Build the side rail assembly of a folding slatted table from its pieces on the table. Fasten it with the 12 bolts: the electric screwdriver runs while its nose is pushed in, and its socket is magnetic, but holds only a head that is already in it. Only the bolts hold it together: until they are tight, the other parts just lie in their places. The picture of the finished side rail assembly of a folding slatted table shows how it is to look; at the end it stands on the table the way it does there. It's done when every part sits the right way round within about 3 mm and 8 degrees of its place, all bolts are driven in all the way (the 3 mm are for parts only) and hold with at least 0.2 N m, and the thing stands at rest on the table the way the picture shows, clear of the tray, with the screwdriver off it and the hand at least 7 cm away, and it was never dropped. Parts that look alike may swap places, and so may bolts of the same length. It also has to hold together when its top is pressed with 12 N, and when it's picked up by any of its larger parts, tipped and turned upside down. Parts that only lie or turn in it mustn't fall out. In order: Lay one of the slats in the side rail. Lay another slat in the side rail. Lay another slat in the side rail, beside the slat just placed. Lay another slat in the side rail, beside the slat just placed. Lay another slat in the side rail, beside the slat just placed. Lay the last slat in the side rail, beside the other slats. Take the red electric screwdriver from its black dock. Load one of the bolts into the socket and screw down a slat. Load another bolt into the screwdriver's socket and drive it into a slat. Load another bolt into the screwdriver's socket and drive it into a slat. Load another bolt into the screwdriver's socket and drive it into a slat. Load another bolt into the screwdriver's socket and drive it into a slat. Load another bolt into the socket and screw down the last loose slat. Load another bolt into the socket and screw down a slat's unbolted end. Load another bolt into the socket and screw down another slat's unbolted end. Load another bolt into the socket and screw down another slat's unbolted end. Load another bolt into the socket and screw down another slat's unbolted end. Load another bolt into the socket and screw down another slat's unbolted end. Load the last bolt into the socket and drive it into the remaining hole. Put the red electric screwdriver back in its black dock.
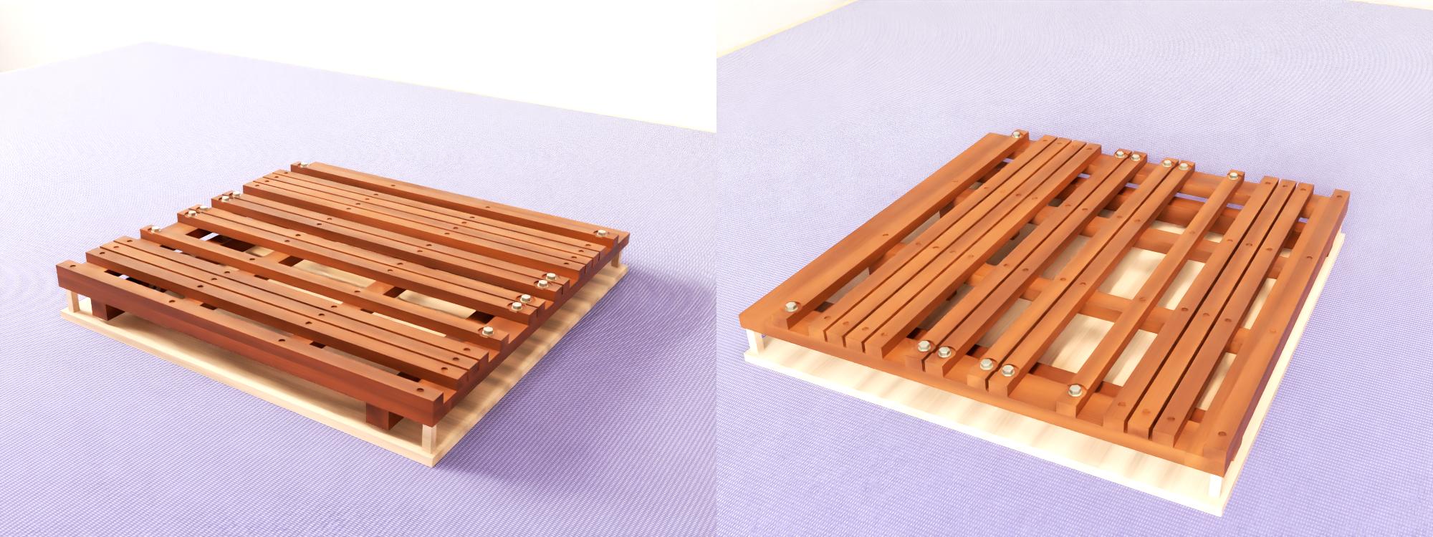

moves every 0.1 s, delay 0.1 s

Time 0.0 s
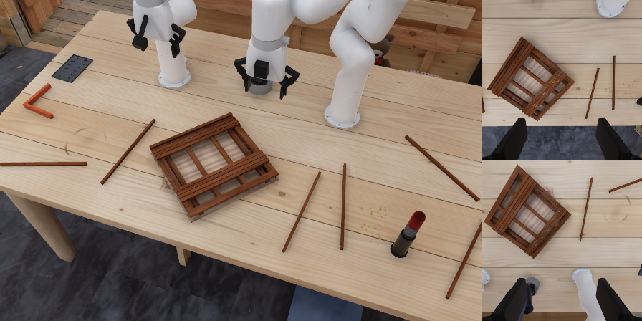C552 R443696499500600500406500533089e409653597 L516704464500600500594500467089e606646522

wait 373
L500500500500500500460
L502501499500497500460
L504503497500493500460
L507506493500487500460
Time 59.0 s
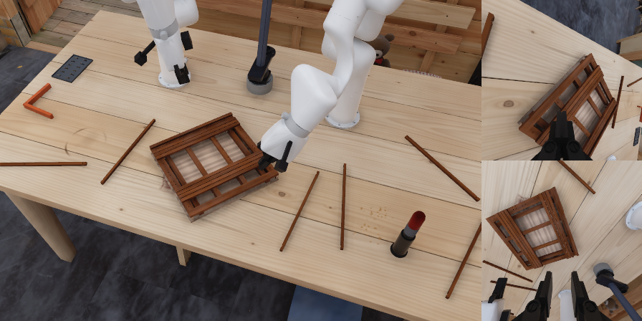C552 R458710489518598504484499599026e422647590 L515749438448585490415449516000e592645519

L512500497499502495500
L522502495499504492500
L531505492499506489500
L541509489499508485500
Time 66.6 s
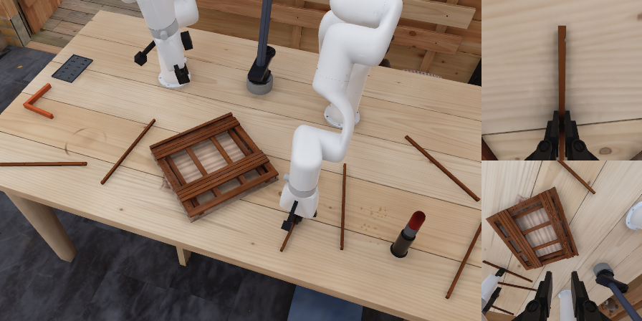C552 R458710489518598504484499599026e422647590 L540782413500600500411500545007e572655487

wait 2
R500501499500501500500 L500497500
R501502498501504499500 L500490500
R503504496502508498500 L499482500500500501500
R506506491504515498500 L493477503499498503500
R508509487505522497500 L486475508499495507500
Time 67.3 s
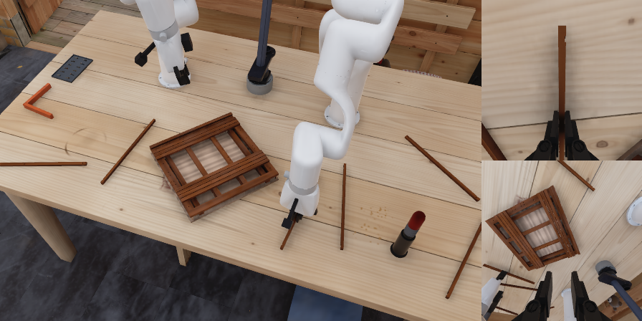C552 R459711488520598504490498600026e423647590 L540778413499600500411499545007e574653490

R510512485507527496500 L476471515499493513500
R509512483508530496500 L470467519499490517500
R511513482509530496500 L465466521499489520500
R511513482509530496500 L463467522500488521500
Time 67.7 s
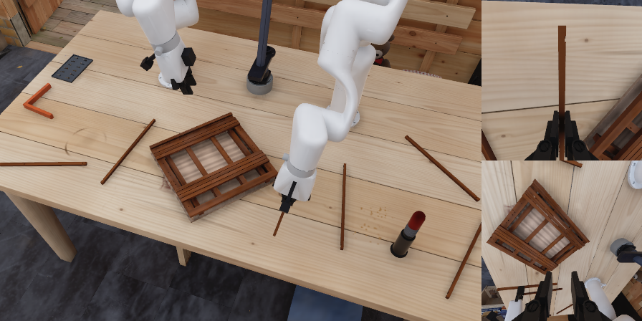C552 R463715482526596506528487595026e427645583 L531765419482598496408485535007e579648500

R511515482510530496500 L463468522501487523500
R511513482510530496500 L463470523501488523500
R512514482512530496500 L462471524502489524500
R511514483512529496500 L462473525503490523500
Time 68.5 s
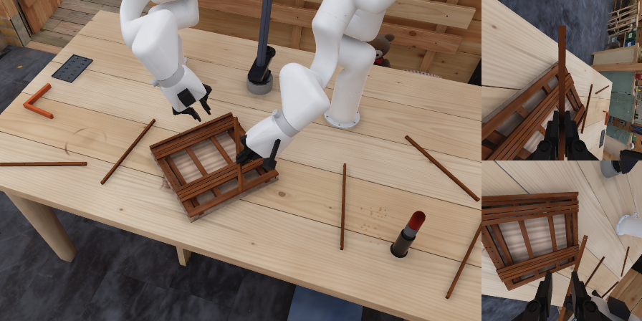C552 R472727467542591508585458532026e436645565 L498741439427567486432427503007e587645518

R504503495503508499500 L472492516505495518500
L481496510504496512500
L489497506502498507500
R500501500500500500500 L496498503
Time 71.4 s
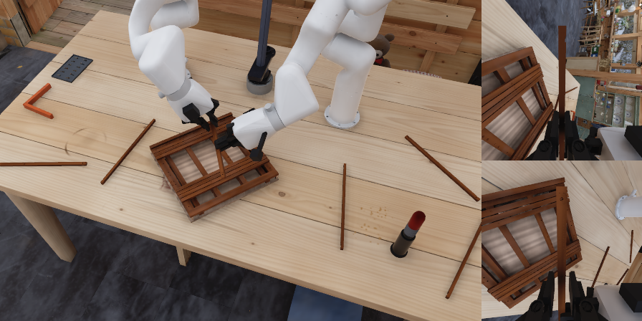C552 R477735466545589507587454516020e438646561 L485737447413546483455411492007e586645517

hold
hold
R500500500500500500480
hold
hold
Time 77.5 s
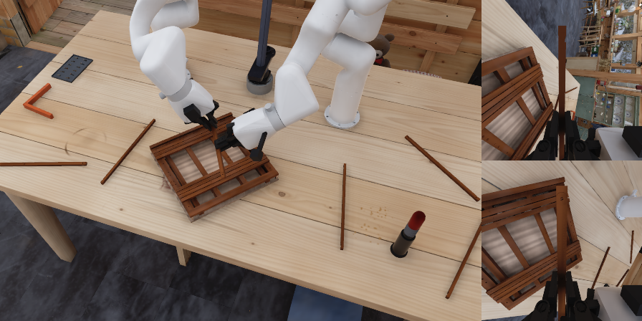C552 R478736466545589507587454516011e438646561 L485737447413546483455411492013e586645517

hold
hold
hold
L504498501
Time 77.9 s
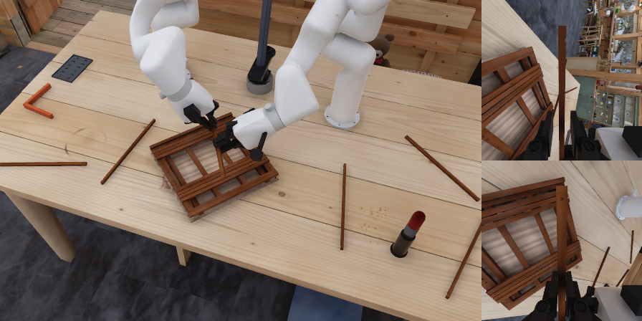C552 R478736466545589507587454516011e438646561 L485737447413546483455411492024e586645517

L510495502
L519491502
L527489503500500499500
R500501498499498500500 L532492500500501495500
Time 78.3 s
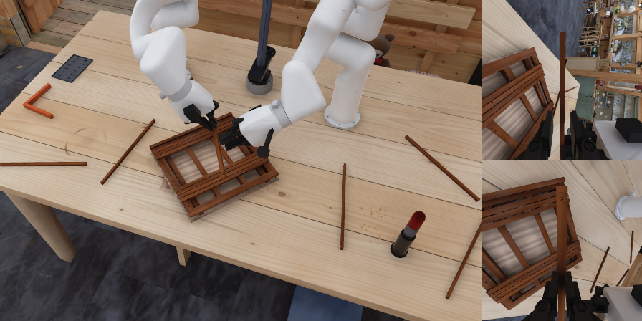C552 R478736466545589507587454516011e438646561 L491734447413546483455411492024e589645521

R501502496497494501500 L535497497500502492505
R501504493494488502500 L539503494499502488500
R502506489490482504500 L542507493499503485500
R503511485488477505500 L546509491499503484496
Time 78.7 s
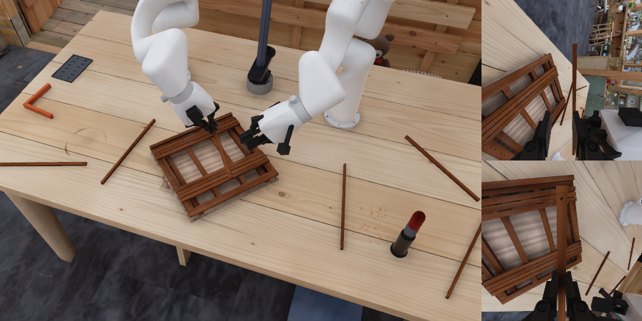C552 R478737463543590507585457531011e438646559 L507734446420558485443418494029e597645530

R505514483488473505500 L546509492499504484500
R504516482488472506500 L547510492499504484500
R503516482488471506500 L548512492499504483500
R502516482489471506500 L549516492500504483500
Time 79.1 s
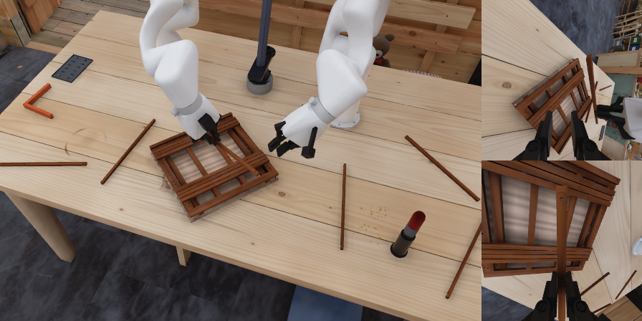C552 R480743456532594506567473569011e442649552 L527738443435575487425434499026e600647537

R501518481490470507500 L549517491500504483500
R502519482491470507500e513510482 L548520492501505483500
R502519482491470506500 L548522492501505483500
R501520481492470506500 L548524492501505483500
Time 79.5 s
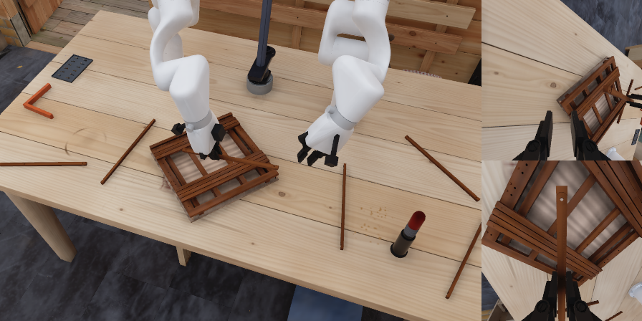C552 R481751448521598504531489595011e447653544 L549746439454589491411455504026e597647538

R501522481493470507500 L547525493501506484500
R504524482495469508500 L549526492501506483500
R503523483495470507500 L549527493501505483500
R503523483496471507500 L549529493502505484500
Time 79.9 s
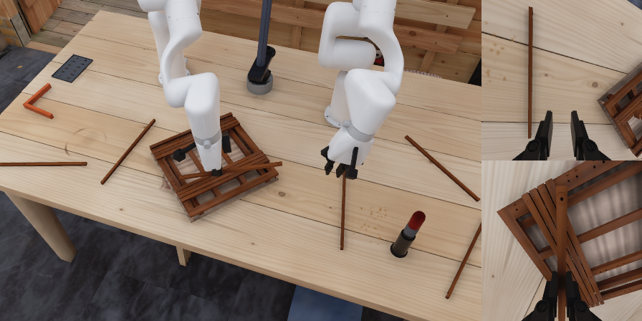C552 R482761440509600502486499599011e451658535 L570757436476597495403477511026e593645531

R503522485497474506500 L546528494502505485500
R503516488498480505500 L539524495502504487500
R501510492499488503500 L528518496501503490500
R501505496500494501500 L518512497501502493500
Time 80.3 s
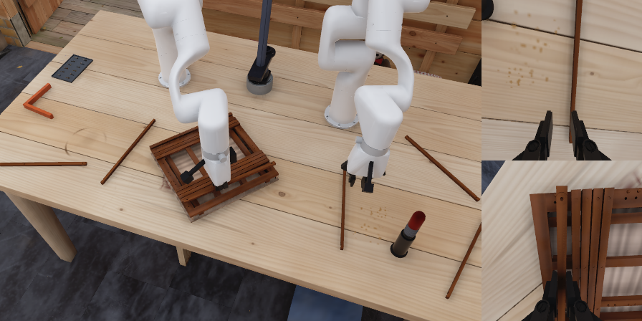C552 R483769434500600500453500588011e454665528 L588768434495600499401495517026e591645520

R500503499500498501500 L509506499500502496500
hold
hold
hold
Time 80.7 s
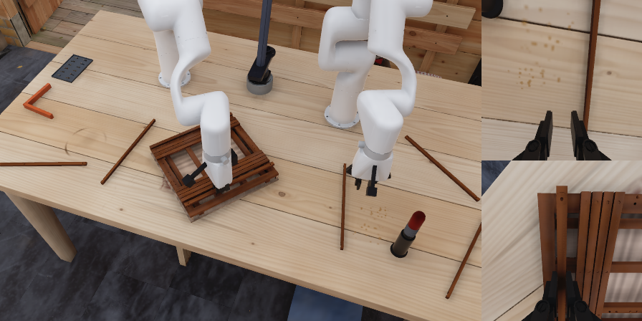C552 R483770433499600500450499587011e455666526 L592770434500600500402500519026e591645516

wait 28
R500501500
R500503500501500500500
R500506500
R500506500501500500500
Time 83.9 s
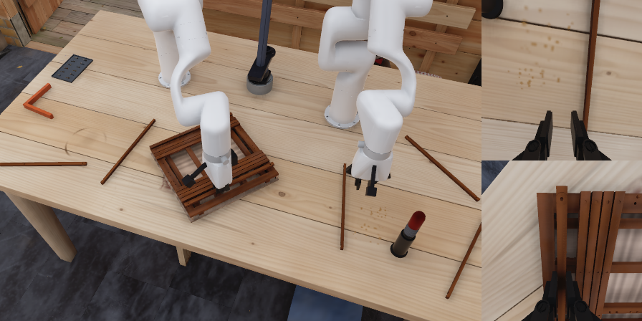C552 R483770433499600501450499587011e455667526 L591770434500600499402500519026e591645516

R500506500501500500500
R500504500
R500503500
R500502500
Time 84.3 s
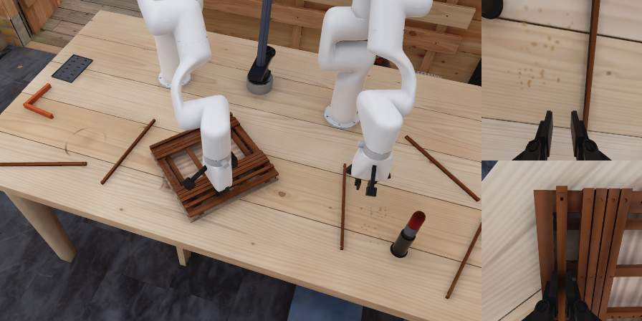C552 R483773433499600502450498587011e455668525 L591770434500600500402500519026e591645517

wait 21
R500500500
R500498500
R500496500
R500495500
R500498500499500499500
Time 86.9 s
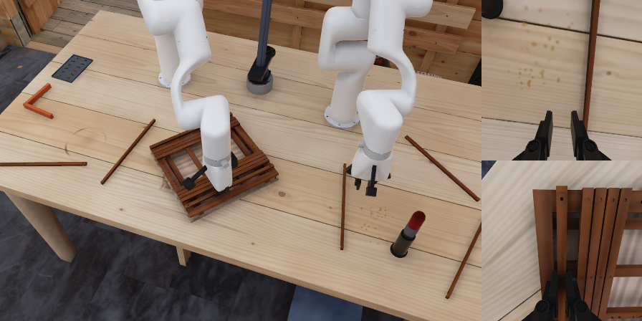C552 R483772433499600502450498587011e455668525 L591770434500600499402500519026e591645516

R500501501
R500502501
R501502500
R500502499
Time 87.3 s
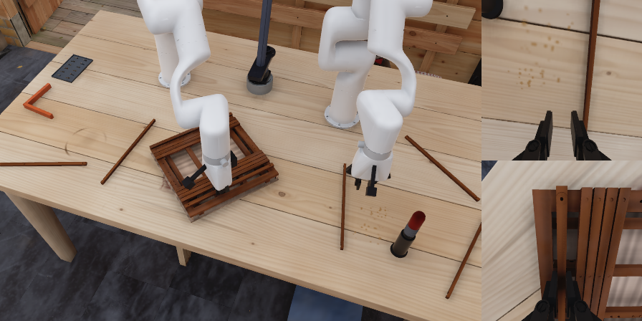C552 R483772434500600501450499587011e455667526 L591770434500600500402500519026e591645516

R500503500
hold
hold
hold
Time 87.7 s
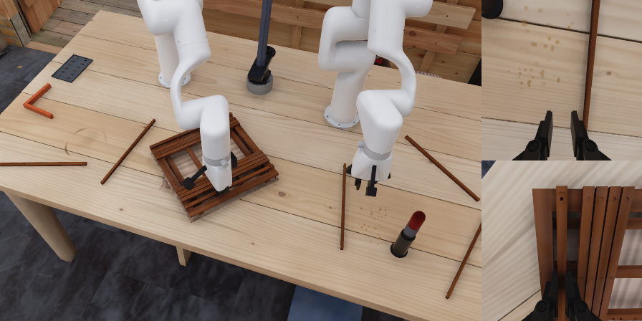C552 R483773433500600501450499587011e455667525 L591770434500600500402500519026e591645516

hold
hold
R500500500
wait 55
R500500500500500500514
R500500500500500500506 L498501498
L496502495
L491504490
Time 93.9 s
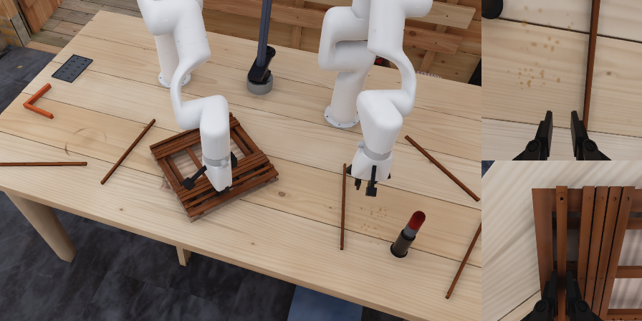C552 R483773434500600501450499587016e455667525 L591770434500600499402500519026e591645516

L486506484
L481508480
L479510477
L479509477
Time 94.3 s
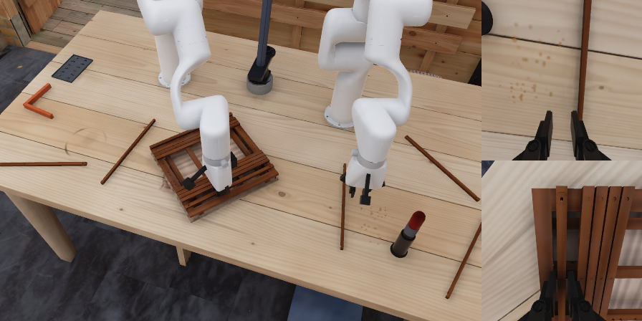C552 R483773434500600501450499587017e455667525 L586773427500600500402500519026e590646508

L479508477
L484506482500500500500
L488506488500500500496
L494508493
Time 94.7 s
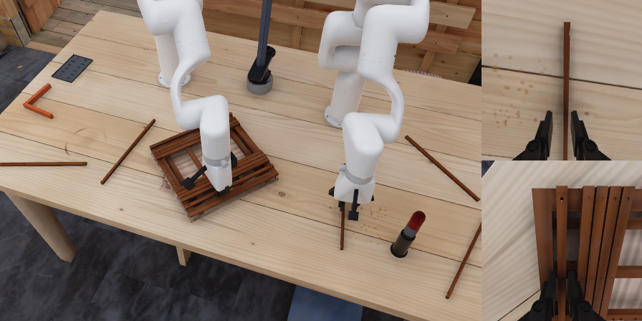C552 R483773434500600501450499587017e455667525 L577776418500600500402500519026e588648497

L497512498
L500511501500499500506
L500508501
L500505500
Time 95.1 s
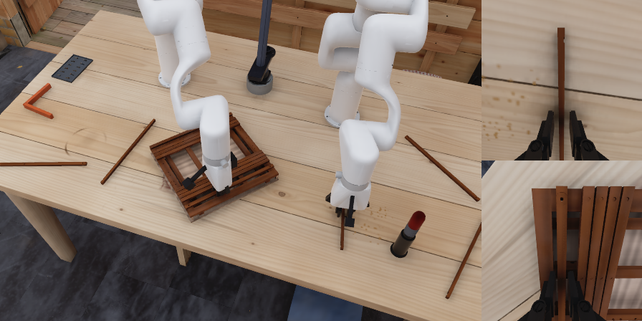C552 R483773434500600501450499587017e455667525 L575780417500600500402500518022e587650493

hold
hold
L500500500500500500478
hold
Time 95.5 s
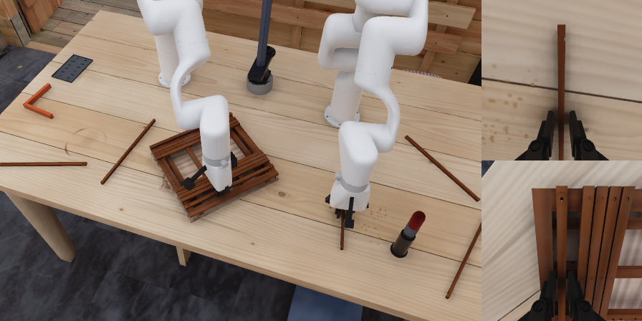C552 R483773434500600501450499587017e455667525 L575782417500600500402500518022e587650492

hold
hold
hold
hold
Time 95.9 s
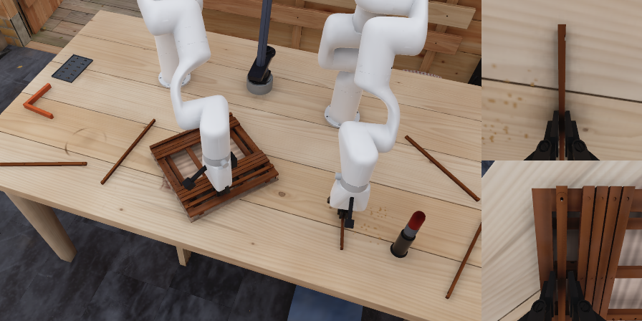C552 R483773434500600501450499587017e455667525 L575782417500600500402500518007e587650492

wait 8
R500499500 L500499500
R500492500 L500492500
R500484501500501500500e502494507 L499485500
R501479503500505499500 L494480502499500502500
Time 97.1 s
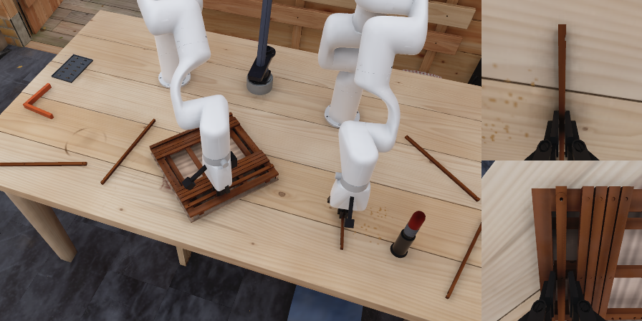C552 R483772434500600501450499587017e455667526 L575781417500600500402500518007e587650493

R501481509501510498509 L488480507500499505500
R498479515502518496500 L478478511499497508500
R497474519502524495500 L468476515498496511500
R497472522503528494500 L461474520498496514500
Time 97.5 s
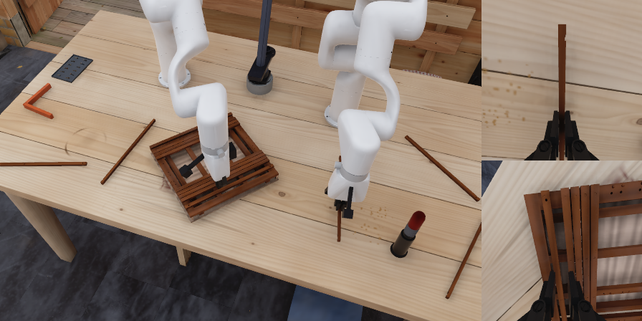C552 R483763437503600502464499593021e454662531 L570772419494600498401494516007e588647501

R498473525504530493500 L458472522499495516500
R498473526505531493500 L456473522499495517500
R498472526506531493500 L456474522499495517500
R497474526507531494500 L457476522499495517500
